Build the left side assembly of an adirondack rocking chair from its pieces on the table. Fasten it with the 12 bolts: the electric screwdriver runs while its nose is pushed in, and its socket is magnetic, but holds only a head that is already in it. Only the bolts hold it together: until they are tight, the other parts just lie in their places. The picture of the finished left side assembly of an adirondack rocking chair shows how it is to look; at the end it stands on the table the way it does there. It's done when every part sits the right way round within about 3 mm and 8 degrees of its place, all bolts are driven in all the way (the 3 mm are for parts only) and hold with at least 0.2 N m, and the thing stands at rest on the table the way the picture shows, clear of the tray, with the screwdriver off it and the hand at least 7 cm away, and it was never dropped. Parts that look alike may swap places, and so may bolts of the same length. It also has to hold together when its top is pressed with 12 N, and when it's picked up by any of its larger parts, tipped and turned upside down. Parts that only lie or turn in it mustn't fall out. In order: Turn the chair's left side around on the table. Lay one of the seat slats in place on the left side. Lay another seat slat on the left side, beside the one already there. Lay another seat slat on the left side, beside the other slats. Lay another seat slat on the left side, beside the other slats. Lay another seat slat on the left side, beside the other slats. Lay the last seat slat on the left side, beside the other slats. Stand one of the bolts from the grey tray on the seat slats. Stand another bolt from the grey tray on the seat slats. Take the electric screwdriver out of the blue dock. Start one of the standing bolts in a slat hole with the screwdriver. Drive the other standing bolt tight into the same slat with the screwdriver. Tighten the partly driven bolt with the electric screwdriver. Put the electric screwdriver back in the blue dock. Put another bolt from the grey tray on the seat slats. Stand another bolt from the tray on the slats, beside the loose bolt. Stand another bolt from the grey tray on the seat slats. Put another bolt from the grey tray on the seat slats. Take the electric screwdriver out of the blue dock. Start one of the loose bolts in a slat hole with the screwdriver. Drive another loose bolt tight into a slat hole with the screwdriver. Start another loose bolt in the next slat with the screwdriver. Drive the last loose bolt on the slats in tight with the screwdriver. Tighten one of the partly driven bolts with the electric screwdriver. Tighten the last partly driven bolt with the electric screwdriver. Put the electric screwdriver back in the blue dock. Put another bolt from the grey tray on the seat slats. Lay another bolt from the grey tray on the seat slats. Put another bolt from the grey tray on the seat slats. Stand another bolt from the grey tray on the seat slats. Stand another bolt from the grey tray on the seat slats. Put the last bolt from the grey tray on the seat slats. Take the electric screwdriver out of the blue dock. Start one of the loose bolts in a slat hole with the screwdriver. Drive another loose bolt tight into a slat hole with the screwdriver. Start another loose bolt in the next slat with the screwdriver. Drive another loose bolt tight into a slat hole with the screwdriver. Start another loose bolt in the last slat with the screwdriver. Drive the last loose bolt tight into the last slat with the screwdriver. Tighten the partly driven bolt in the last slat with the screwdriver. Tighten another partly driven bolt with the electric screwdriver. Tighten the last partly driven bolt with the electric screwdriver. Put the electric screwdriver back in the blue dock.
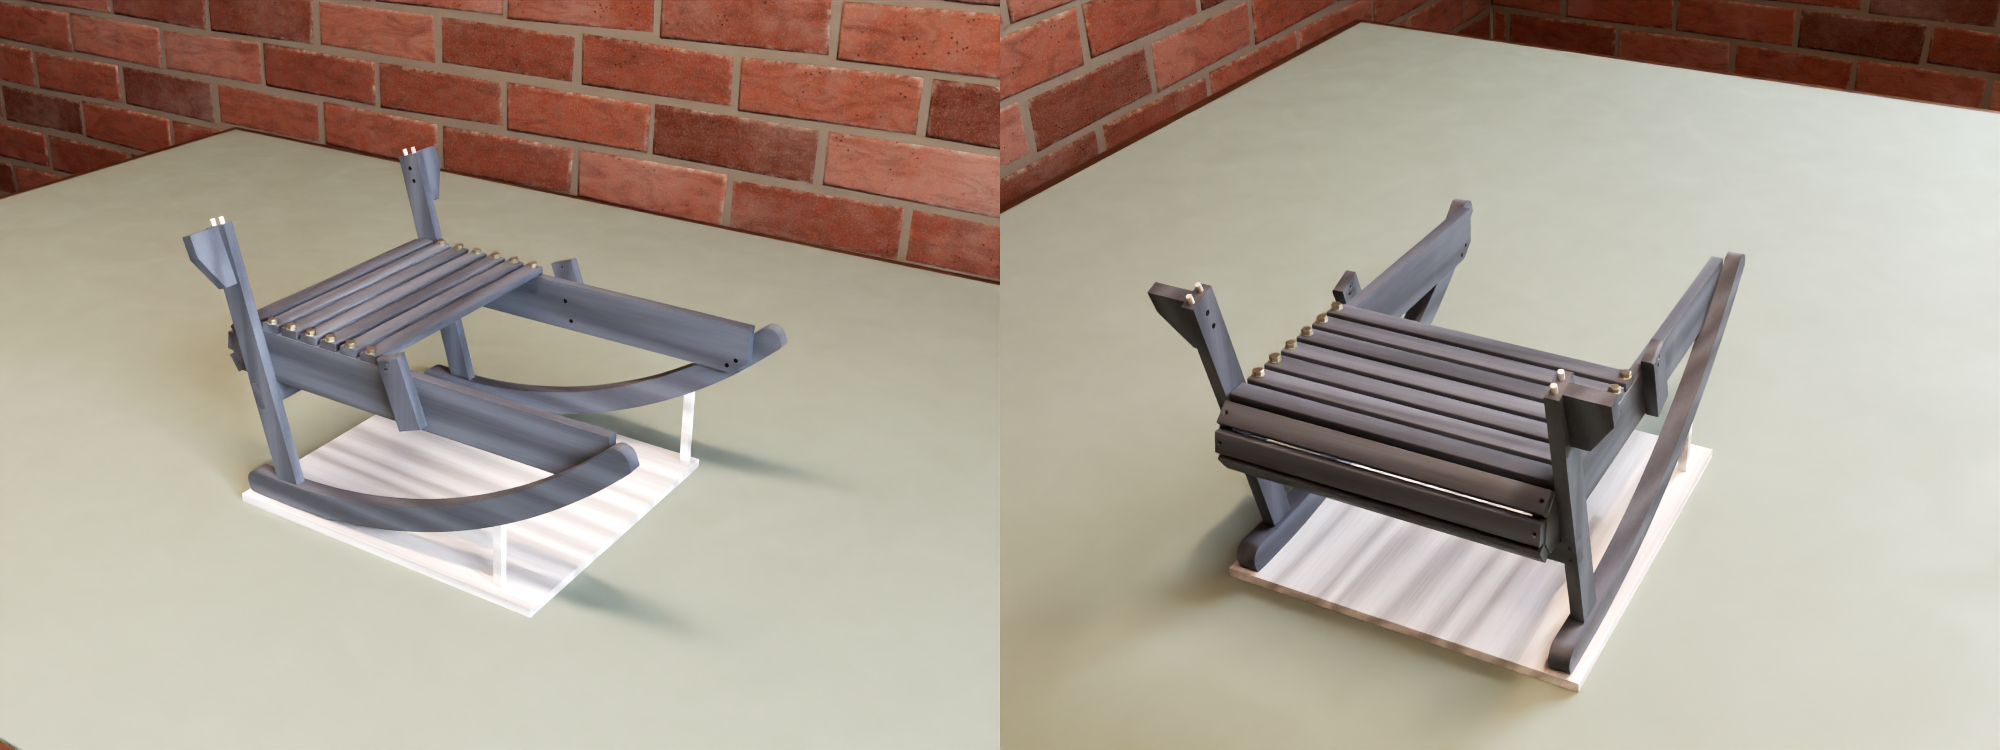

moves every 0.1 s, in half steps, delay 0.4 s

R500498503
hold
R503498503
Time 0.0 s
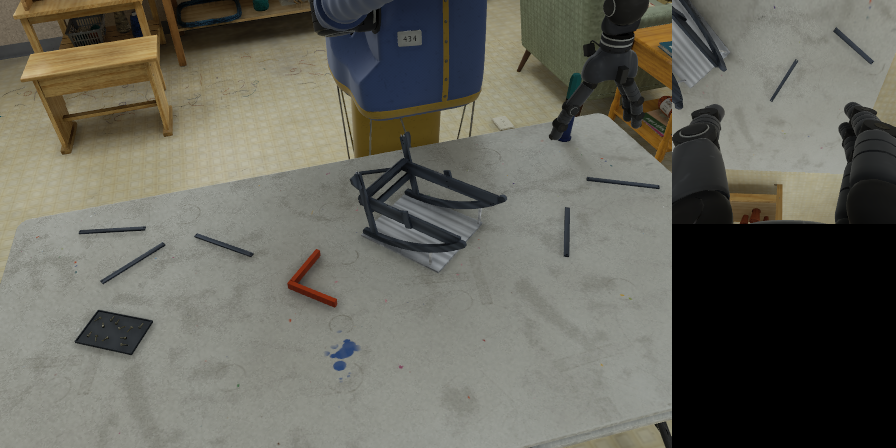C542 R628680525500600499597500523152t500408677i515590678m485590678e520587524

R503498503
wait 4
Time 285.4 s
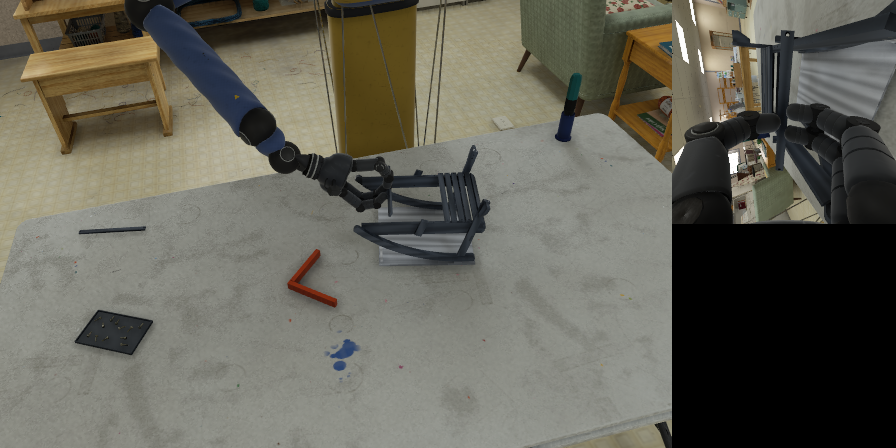C542 R515722528593537499463593501005t500484659i515512660m485512660e375631607

R502508504501500479500
R503504503500502486500
hold
hold
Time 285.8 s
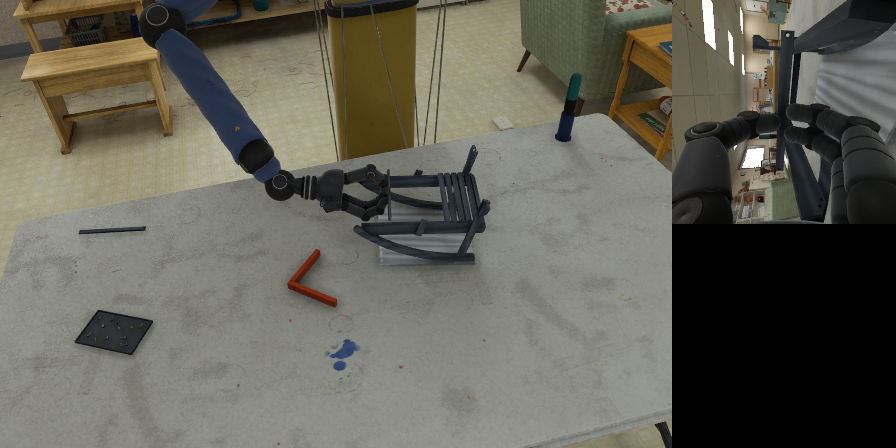C542 R515725528599511498489599500005t500484659i515512660m485512660e378647612

hold
hold
hold
hold
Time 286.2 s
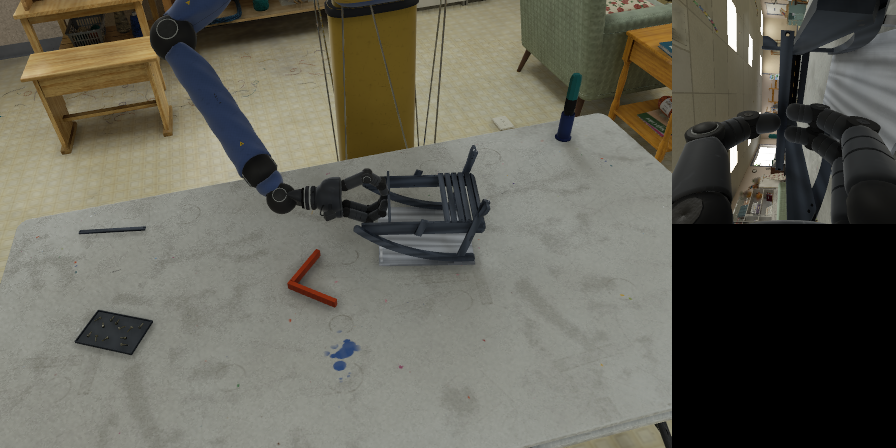C542 R515726528600500498500600500005t500484659i515512660m485512660e381654615

R500500503
R500504503
R503506503
R503504503
Ri500496498
R500502503
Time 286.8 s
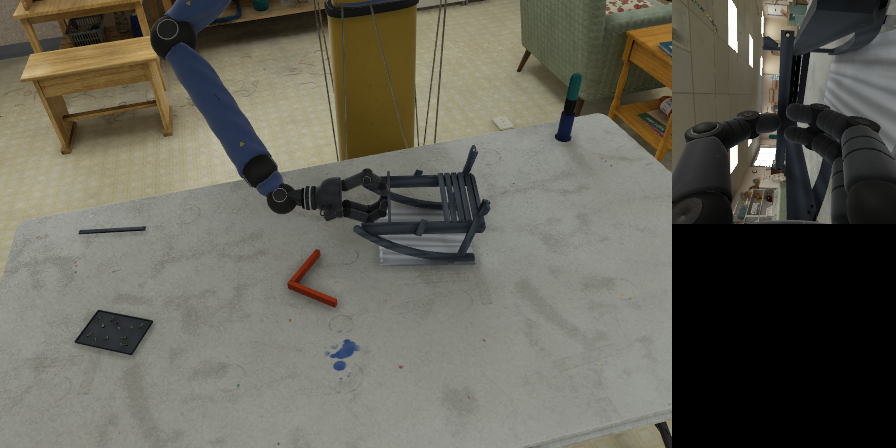C542 R515727528600500498500600500005t500484659i515512660m485512660e382655615

hold
hold
Rt500506496
hold
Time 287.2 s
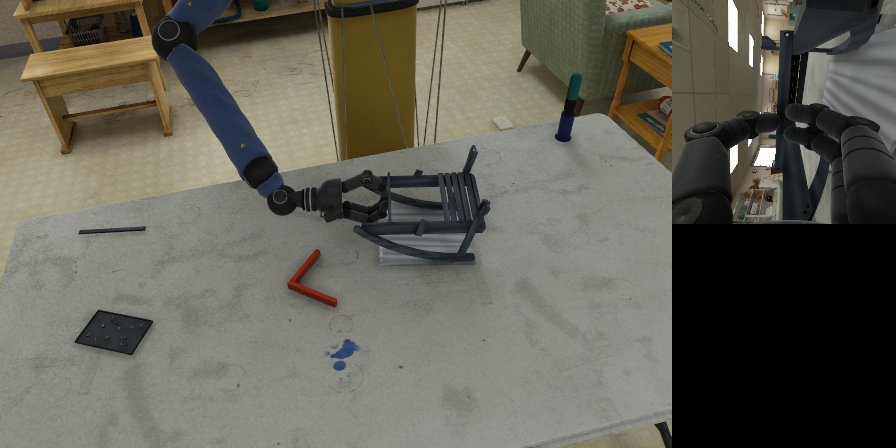C542 R515728528600500498500600500005t500483660i515511659m485511660e382655615

Ri500498499
Rt500505497m500499500
R501502501t500502499i500499500m500499500
Rt500499500i500501500m500501500
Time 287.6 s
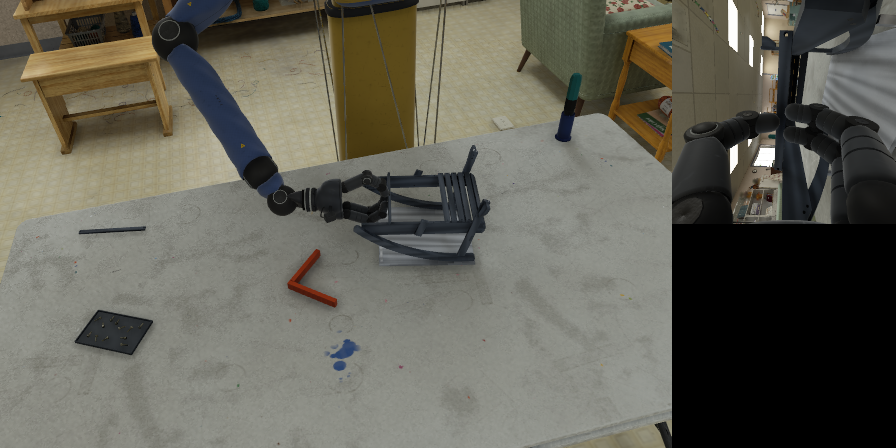C542 R515728528600500498500600500005t500483660i515510659m485510660e382655615

R500502503t500499500i500502500m500502500
hold
hold
R500498503
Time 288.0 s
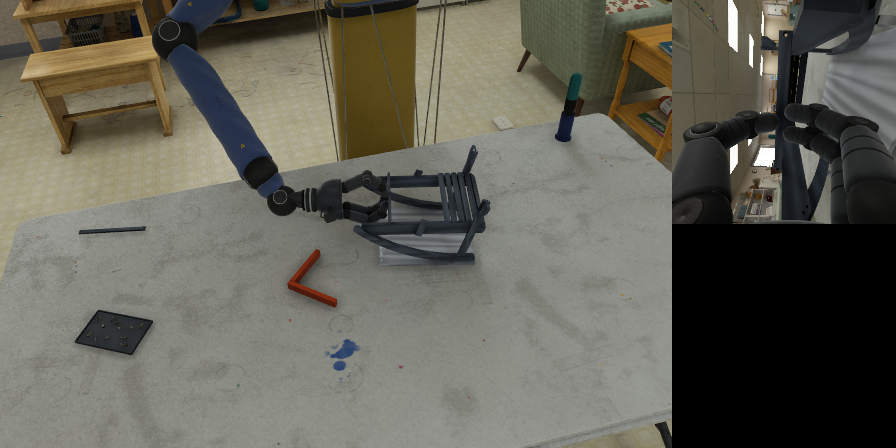C542 R515728528600500498500600500005t500482660i515510659m485510660e382656615

R497498503t500501499
hold
R497496503
R494496503t500502499
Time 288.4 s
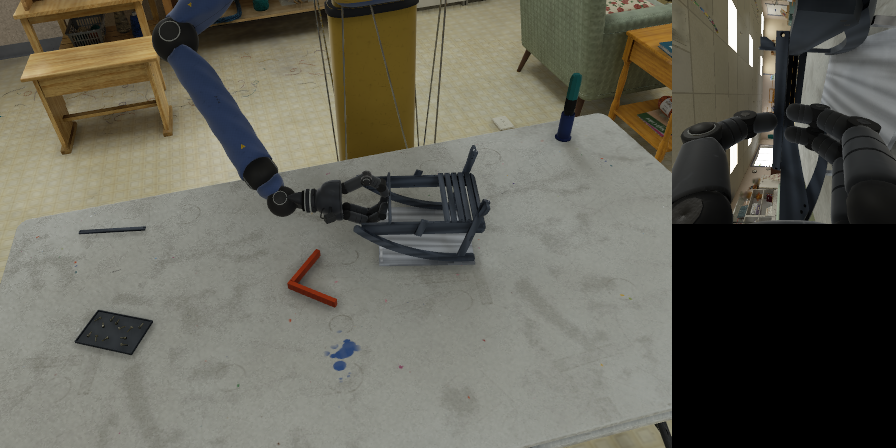C542 R515729528600500498500600500009t500480661i515512659m485512660e382656615

R492496503
R492496503t500502499
R492496503
R487496502t500497499i500505500m500506500
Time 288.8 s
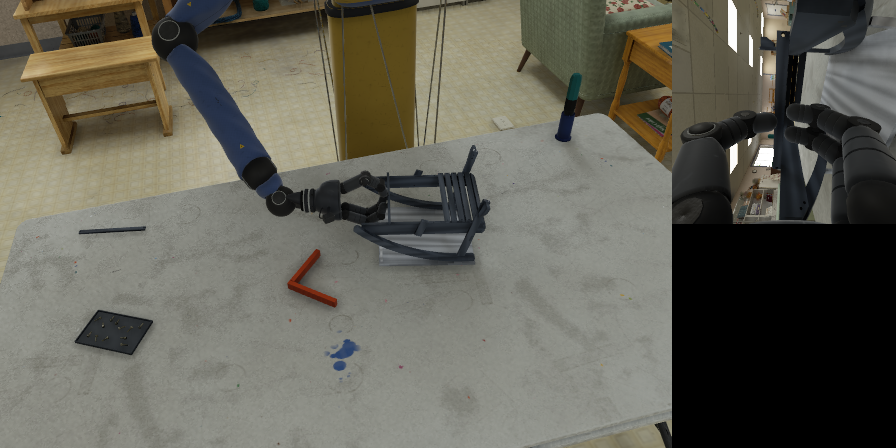C542 R514729528600500498500600500009t500480660i515512659m485512660e382655615

R484492502502500504500t500492500i500511501m500512500
R483488500502500510500t500493500
R482482502500500517500i500507501
R483478503501500525500
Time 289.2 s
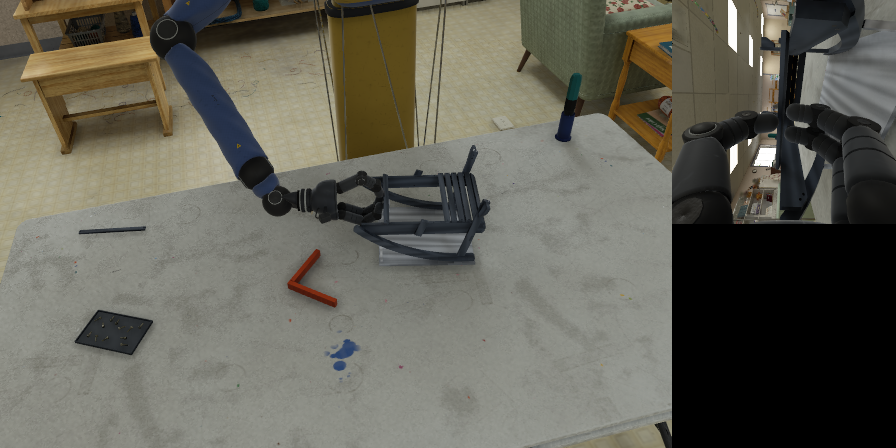C542 R511728529600500498500600500008t500482659i515512659m485512660e381655616

R484474502499498533500
R487474502500498538500
R493476502500498538500
R499480501500498538500
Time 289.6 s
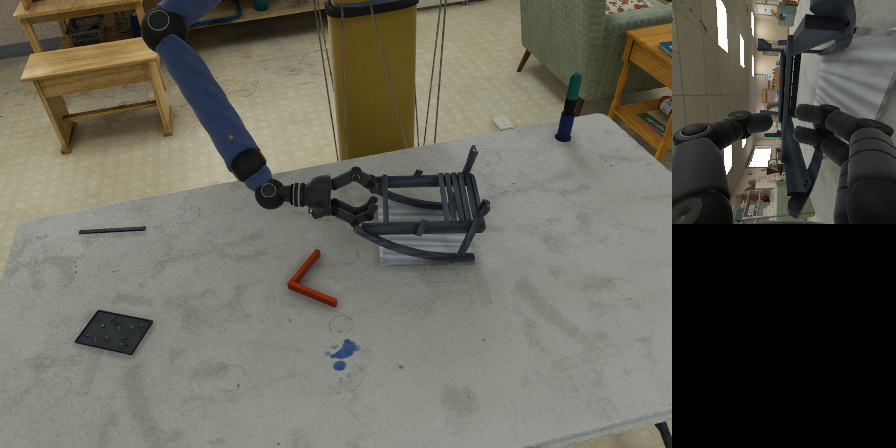C542 R507726529600509497491600501026t500475659i515522660m485523660e377649616

R507486501500498541500e505434469
R510490501500500541500
R511490503500500541500
R513492504500498541500
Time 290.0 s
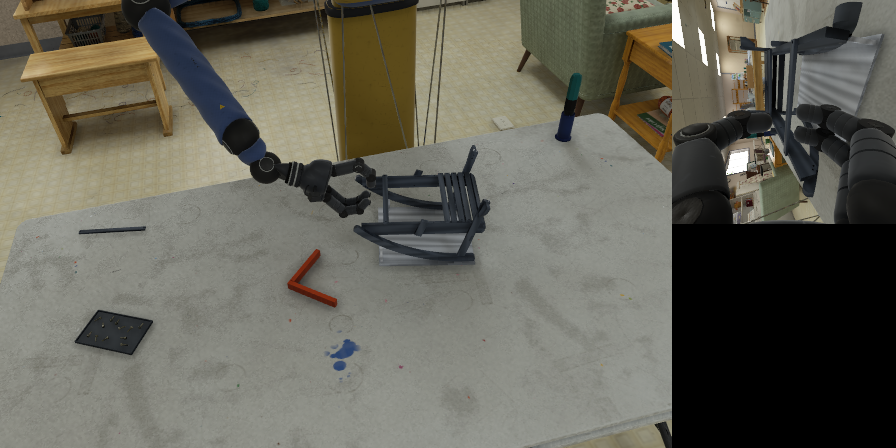C542 R505723529594534498466594502027t500474659i515523660m485524660e370632612

R516490501501498540500
R516492501501498540500
R516490501498498540500
R516490501500500541500
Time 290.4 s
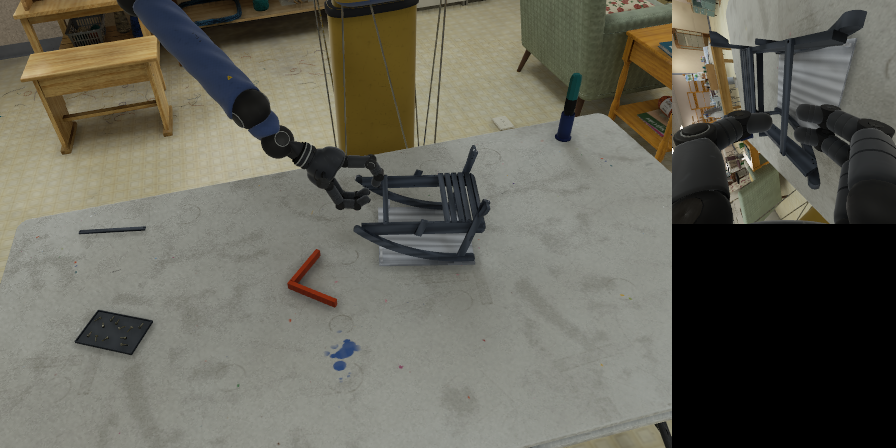C542 R506722529580560497440580502027t500474659i515523660m485524660e371620606

R517492502501500540500e566460442
R520492502501500540500
R517494502500500541500
R516496504500498541500
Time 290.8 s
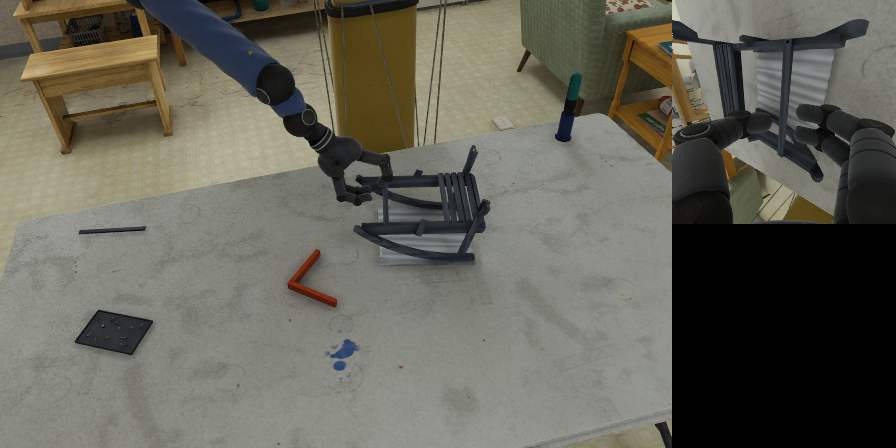C542 R508721528563578498422563502027t500474659i515523660m485524660e379612597

R518494504501498540500
R518494504501500540500
R517494502500500535500
R514496502501500531500
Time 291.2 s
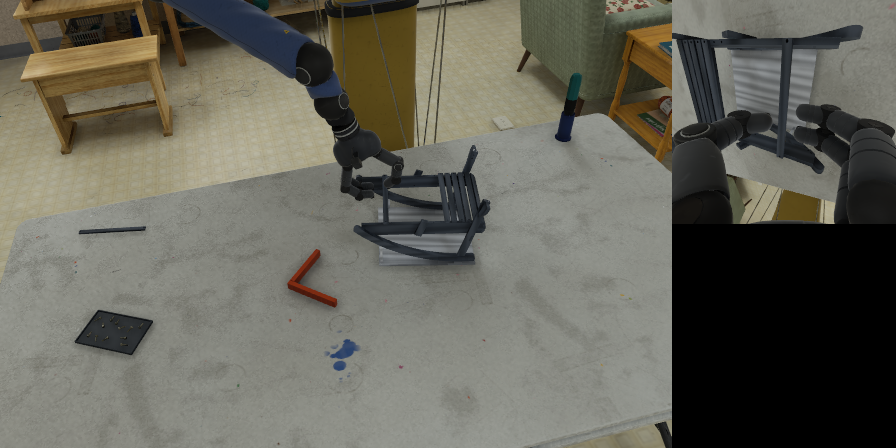C542 R511721528535594498406535502027t500474659i515523660m485524660e392604586

R513496504501500523500
R510496504499500516500
hold
hold
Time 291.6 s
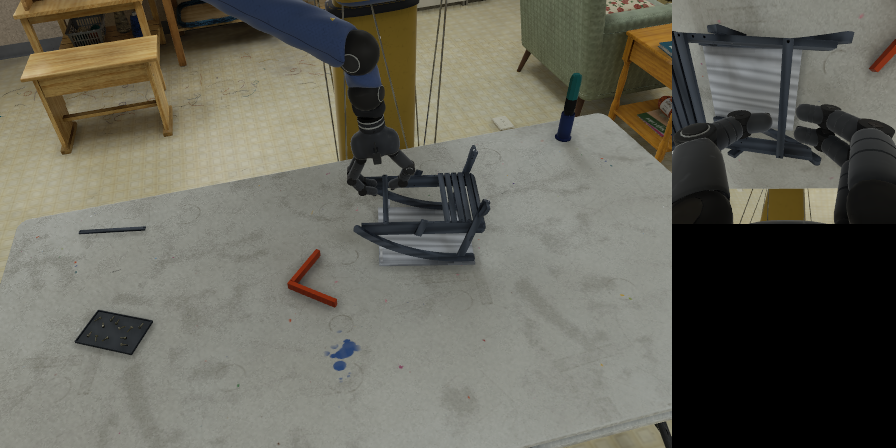C542 R512721528510599499401510502027t500474659i515523660m485524660e411598575

hold
hold
hold
hold
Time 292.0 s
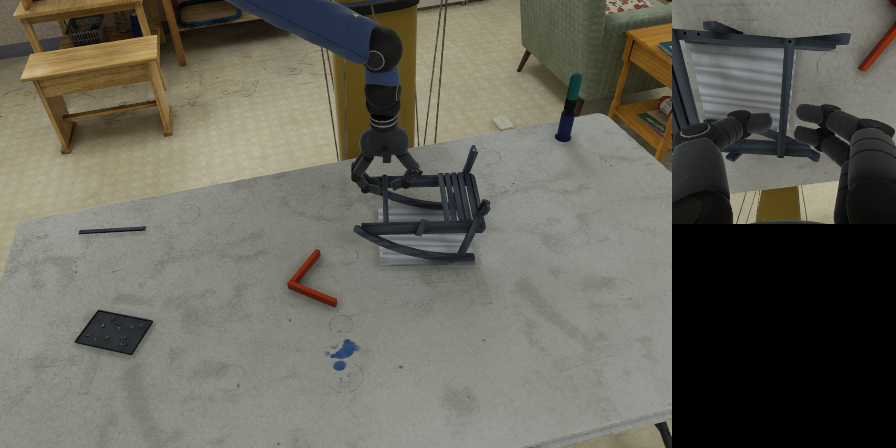C542 R514720528501600499400501502027t500474659i515523660m485524660e421596570

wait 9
R501500501
R500506503
R499514504501502501500
R497522503
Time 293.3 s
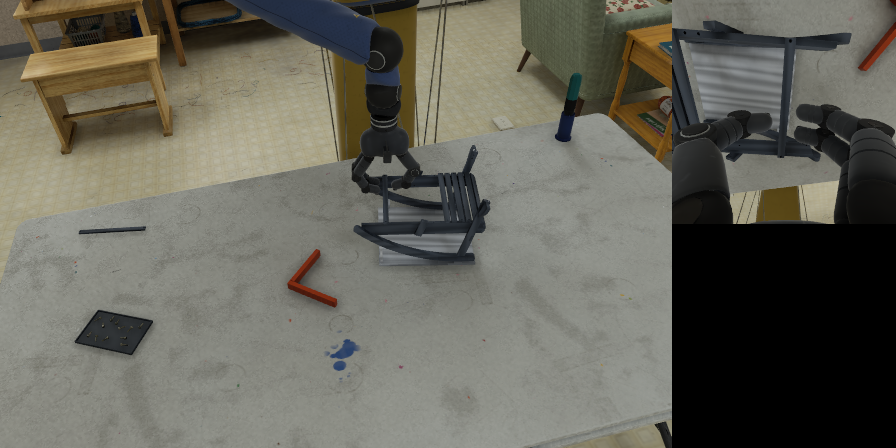C542 R514721528501600499400501502027t500474659i515523660m485524660e422596570

R499524501
R501520501
R503512503
R501506501
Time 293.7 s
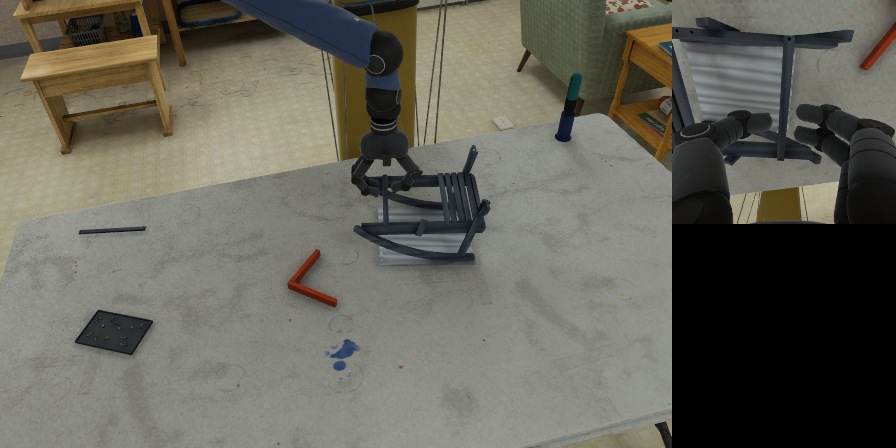C542 R514722529501600500400501503027t500474659i515523660m485524660e422597570

hold
hold
Rt500505500i500496500m500497500
R503498503t500507500i500495500m500495500
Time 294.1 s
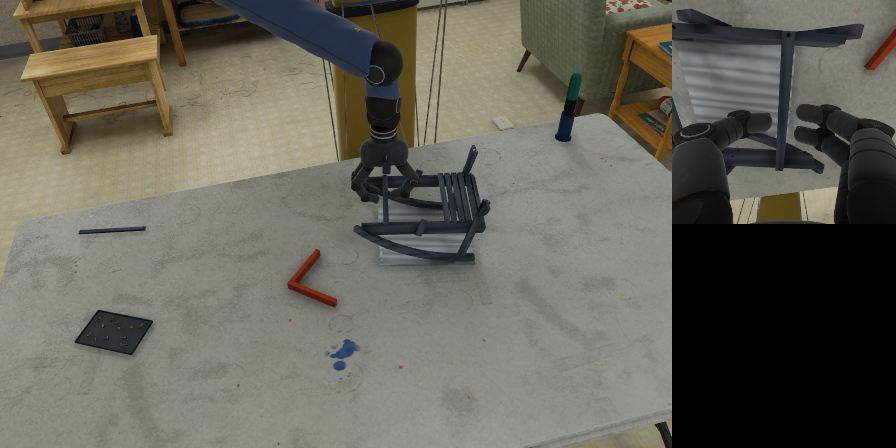C542 R513728528500600500400500503027t500474659i515523660m485524660e423600570

Ri500495499
Rt500504499i500495499m500495500
R500496503t500503500i500495500m500495500
Ri500495500m500495500
Rt500503500i500495500m500495500
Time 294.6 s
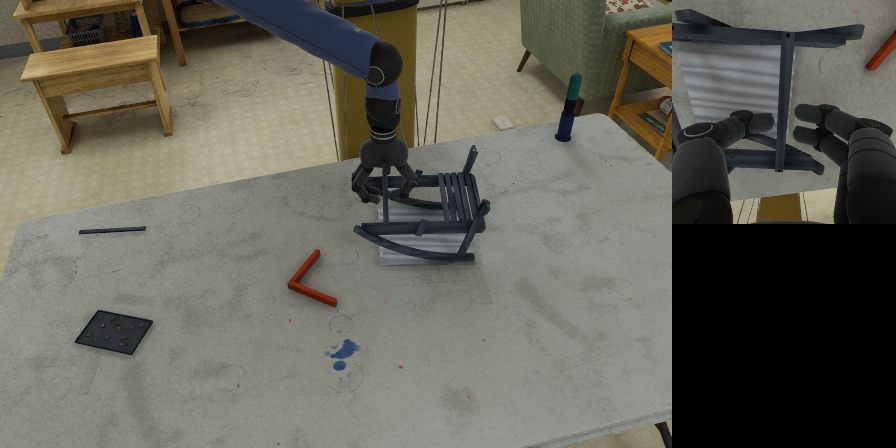C542 R513728528501600500400501503020t500478659i515520660m485521660e423600570

Rt500504499i500495500m500495500
Rt500504499i500495500m500495500
Rt500500499i500499500m500499500
Rt500501499i500498499m500499499
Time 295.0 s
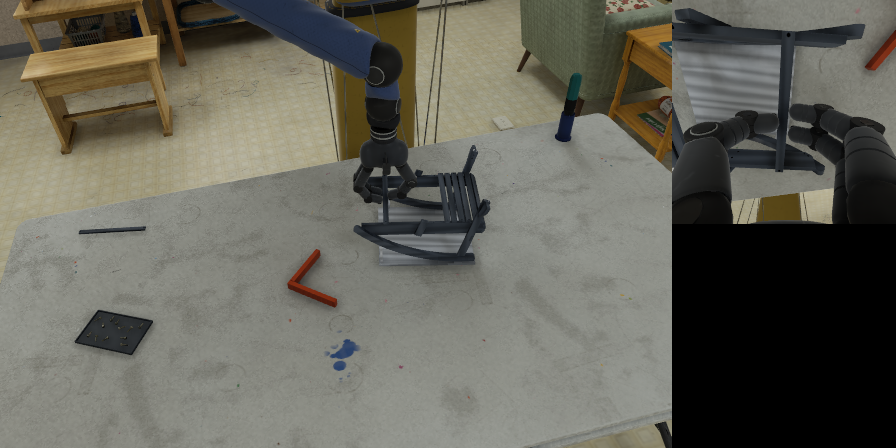C542 R513728528501600500400501503010t500483659i515515660m485516660e423600570

Rt500503498i500498498m500498498
hold
Rt500504498i500497498m500497499
Ri500496498
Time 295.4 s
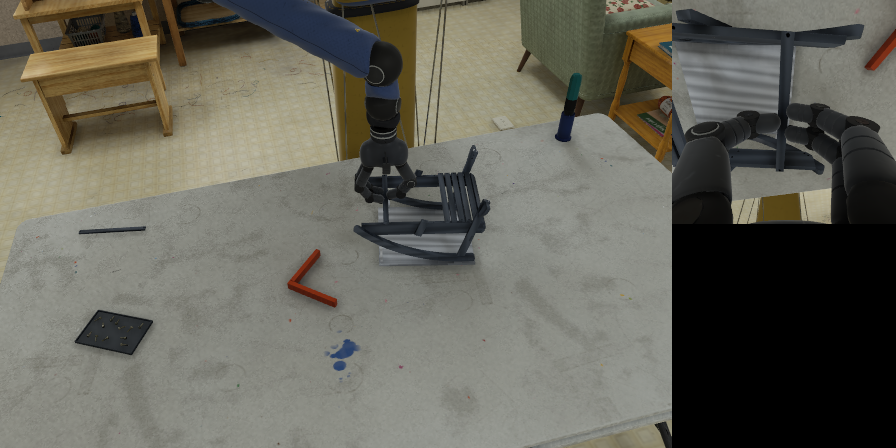C542 R513728528501600500400501503006t500484659i515512661m485512660e423600570

Rt500505498
Rm500496498
hold
Rt500505497i500495498
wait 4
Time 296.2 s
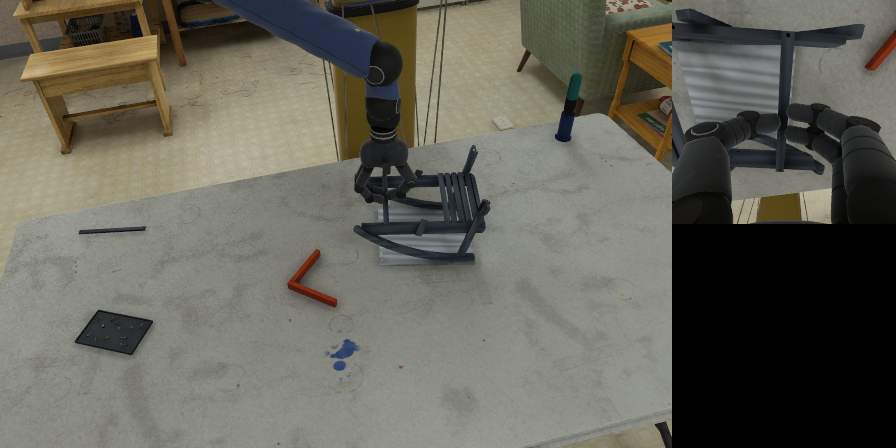C542 R513728528501600500400501503005t500484659i515512660m485512660e423600570

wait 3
R503494503
R506486503
R511476503500500497500
R523470502500500492500i500495497
R537468502500500489500
R552470503500500486500e501496499
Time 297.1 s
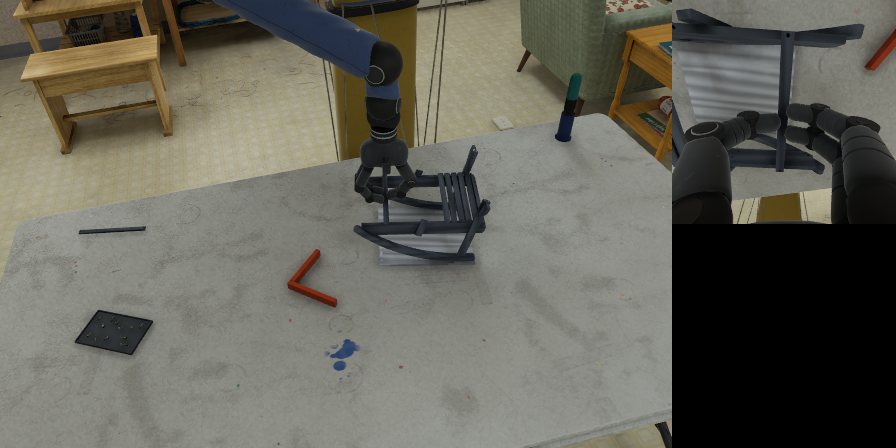C542 R513727528501600500400501503005t500484659i515512660m485512660e423600570

R567474502501500482500
R576488501501500479500
R579500501499500480500
R569512502500500483500
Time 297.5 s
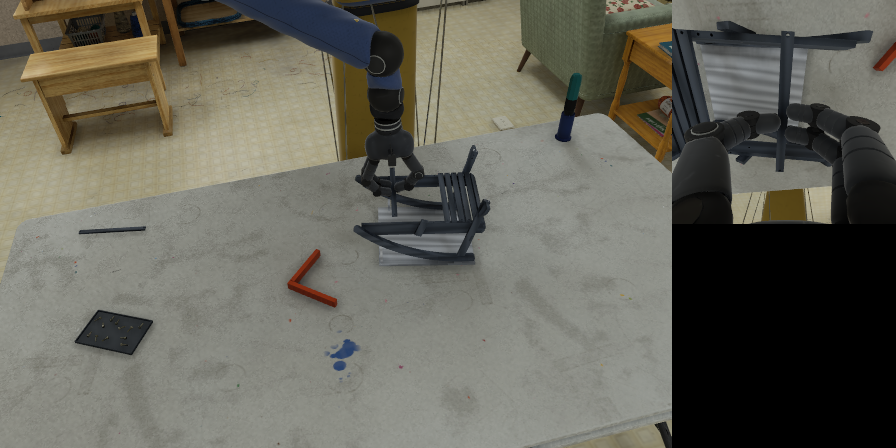C542 R520722528507600500400507503005t500484659i515512660m485512660e422598570

R554514501500500486500
R535514503500500489500
R520512505500500492500
R509506503
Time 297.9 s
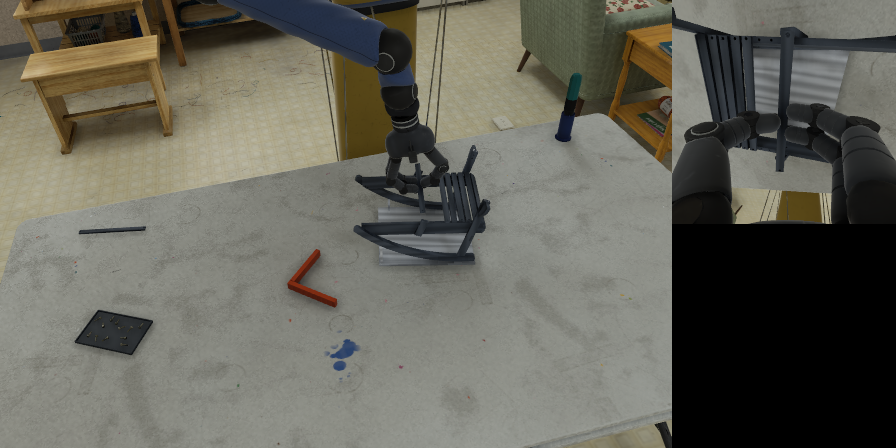C542 R536720528520598500402520503005t500484659i515512660m485512660e425601569

Rt500505498
R503498503499500499500
hold
Rt500505497
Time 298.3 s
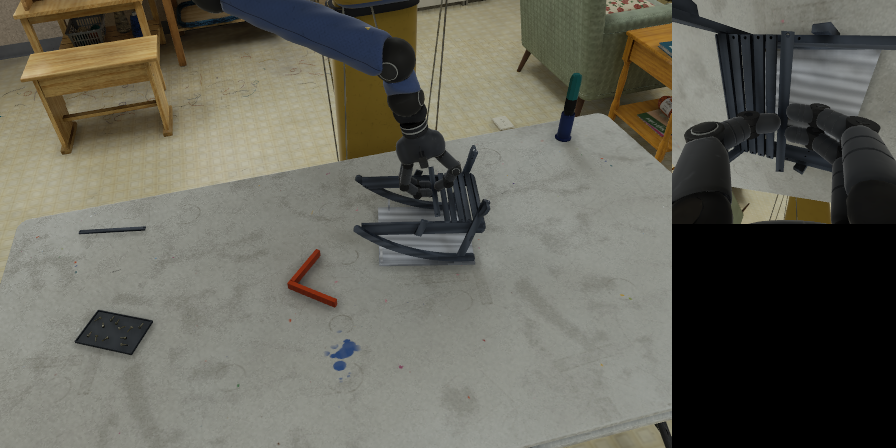C542 R543723528527596500404527503005t500484659i515512660m485512660e426605569

hold
hold
hold
hold
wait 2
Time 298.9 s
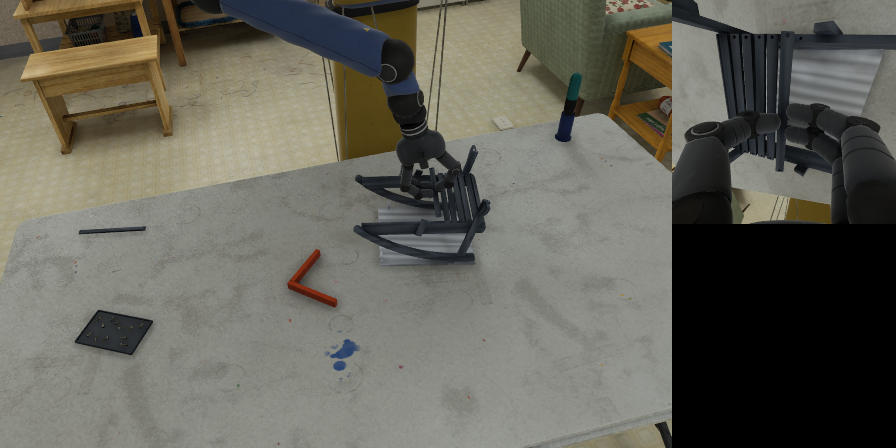C542 R543724528528596499404528502005t500484659i515512660m485512660e426606570

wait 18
R501500501
R504504501
R506508503
R509510503
R506508503499502501500
R503506503
R501502501
R501500501
